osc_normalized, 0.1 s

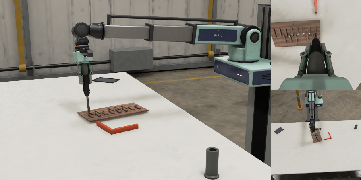R 901 43 171, -2 20 -98, 98 18 1, 29. Base. Camera 1272 1816 601, -31 -91 -26, -95 33 -1

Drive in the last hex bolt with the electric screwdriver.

[-0.002, 0.009, -0.003, 0.000, 0.000, 0.000, 1.00, 0.000, 0.000, 0.000]
